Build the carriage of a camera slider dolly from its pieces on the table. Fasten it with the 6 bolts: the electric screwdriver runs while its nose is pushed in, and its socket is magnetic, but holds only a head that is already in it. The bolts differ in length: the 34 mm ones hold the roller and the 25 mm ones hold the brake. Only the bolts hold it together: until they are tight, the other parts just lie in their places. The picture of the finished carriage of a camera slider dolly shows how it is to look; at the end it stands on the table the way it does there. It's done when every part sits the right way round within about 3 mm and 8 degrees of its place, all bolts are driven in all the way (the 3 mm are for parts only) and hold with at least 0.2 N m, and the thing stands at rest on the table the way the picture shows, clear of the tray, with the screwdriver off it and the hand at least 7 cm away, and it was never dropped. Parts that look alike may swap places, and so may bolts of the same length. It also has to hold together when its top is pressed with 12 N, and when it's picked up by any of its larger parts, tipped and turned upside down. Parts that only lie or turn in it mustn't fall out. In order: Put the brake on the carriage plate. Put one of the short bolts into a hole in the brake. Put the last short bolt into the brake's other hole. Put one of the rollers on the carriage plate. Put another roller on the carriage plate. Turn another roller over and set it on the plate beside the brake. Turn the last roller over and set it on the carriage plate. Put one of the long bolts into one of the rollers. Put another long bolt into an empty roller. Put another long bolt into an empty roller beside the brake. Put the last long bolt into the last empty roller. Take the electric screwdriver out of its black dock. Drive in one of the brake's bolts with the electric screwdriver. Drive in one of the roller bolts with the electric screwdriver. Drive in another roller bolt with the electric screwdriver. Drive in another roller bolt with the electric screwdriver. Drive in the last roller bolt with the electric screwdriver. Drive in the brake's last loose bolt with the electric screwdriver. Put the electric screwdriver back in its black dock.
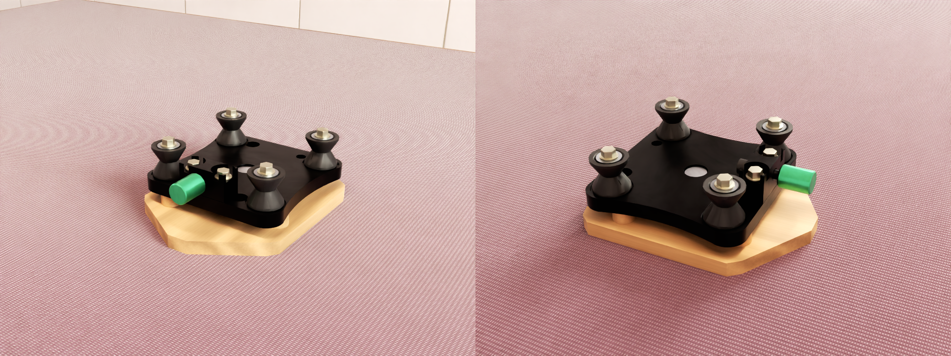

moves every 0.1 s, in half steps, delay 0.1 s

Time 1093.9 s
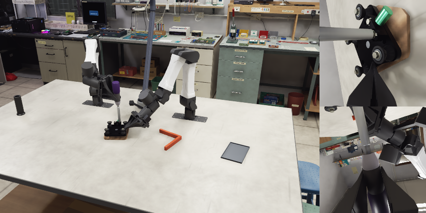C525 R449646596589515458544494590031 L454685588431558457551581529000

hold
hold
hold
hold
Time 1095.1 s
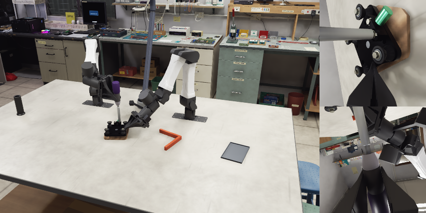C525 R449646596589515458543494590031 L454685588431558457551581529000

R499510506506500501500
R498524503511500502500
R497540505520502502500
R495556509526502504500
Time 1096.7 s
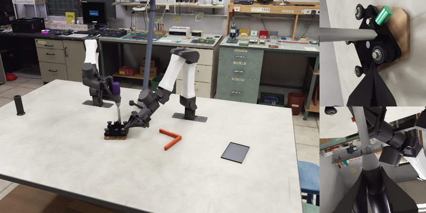C525 R449648595590516459543493590031 L454685588431558457551581529000

R488586516543508507500
hold
R489588514
hold
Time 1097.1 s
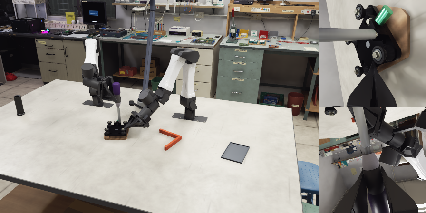C525 R449649595590516459542493590031 L454685588431558457551581529000

hold
hold
hold
hold
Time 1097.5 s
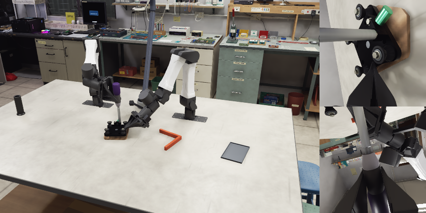C525 R449649595590516459542493590031 L454685588431558457551581529000

hold
hold
hold
hold
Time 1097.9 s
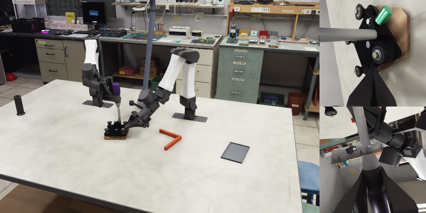C525 R449649595590516460542493590031 L454685588431558457551581529000

hold
hold
hold
hold
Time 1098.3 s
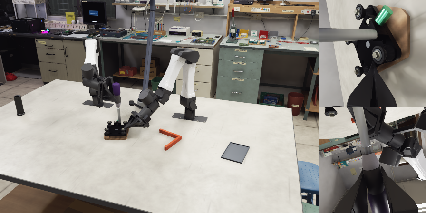C525 R449649595590516460542493591031 L454685588431558457551581529000

hold
hold
hold
hold
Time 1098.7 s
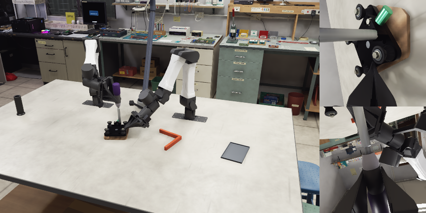C525 R449649595590516460542493591031 L454685588431558457551581529000

R488582516542510508500
R486586515539510509500
R484588516536510510500
R482584515532512512500
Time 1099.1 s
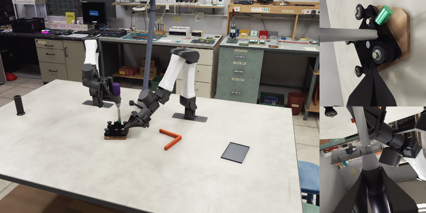C525 R449649595590516460542493591031 L454685588431558457551581529000

R484582516528512512500
R486582520525512512500
R488582525525510512500
R488582528
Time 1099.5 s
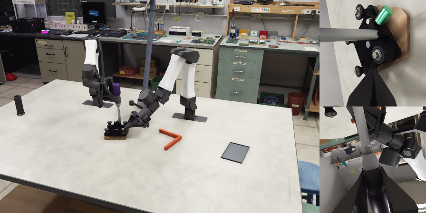C525 R450649596590516460541494591031 L454685588431558457551581529000

R487584530525512512500
R486586531526512511500
R486588531
R487588534531512511500
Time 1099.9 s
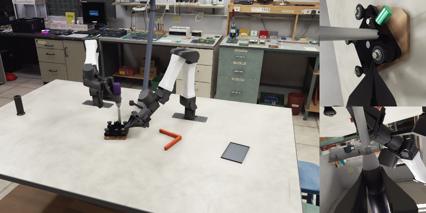C525 R450649597591515460540498591031 L454685588431558457551581529000

R488590532
R488592532
R487594534
hold
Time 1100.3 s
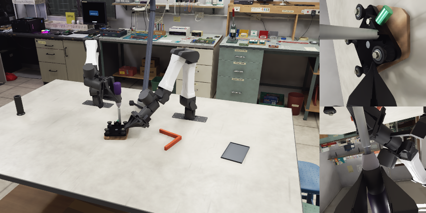C525 R450649598590514459541500591031 L454685588431558457551581529000

R486596531
R485602529542510511500
R485606529
R485608529545510510500
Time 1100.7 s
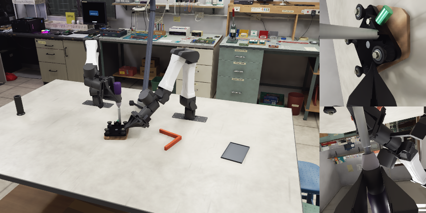C525 R450649599590514459542502591031 L454685588431558457551581529000

hold
R485608529
hold
hold
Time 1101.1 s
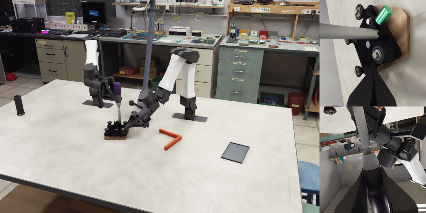C525 R450650599590514458542502591031 L454685588431558457551581529000

hold
R486608527
hold
hold
